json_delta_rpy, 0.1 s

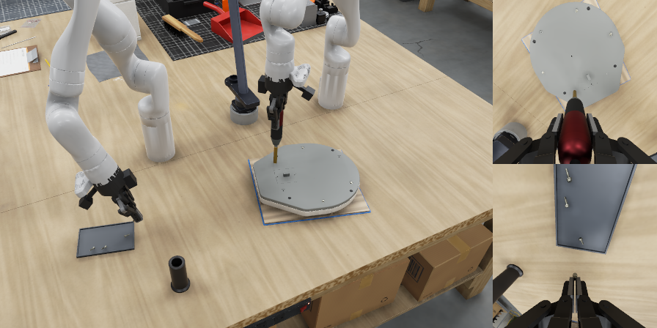R 357 -487 843, 22 31 -93, -97 17 -18, 2. L 309 -44 977, 1 1 -100, 70 -71 0, 34. Camera 1199 -571 1741, -67 32 -67, 44 90 0

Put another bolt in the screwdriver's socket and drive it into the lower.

{"right": {"position": {"x": 1.1, "y": 6.7, "z": 0.3}, "rotation": {"roll": -0.4, "pitch": -1.1, "yaw": 3.6}, "grip": 0.00}, "left": {"grip": 0.23}}
